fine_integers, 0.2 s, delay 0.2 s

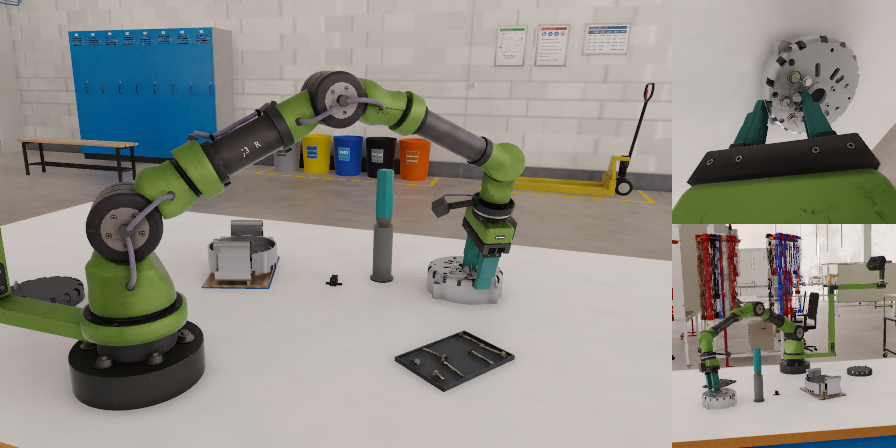R 417 -408 53, 24 13 -96, 85 46 27, 48. Camera -504 -452 383, 91 31 -26, 33 -94 1
41673,-40769,5336,15240,25570,3549,4819

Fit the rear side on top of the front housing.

41625,-40683,5585,15225,25562,3567,4119
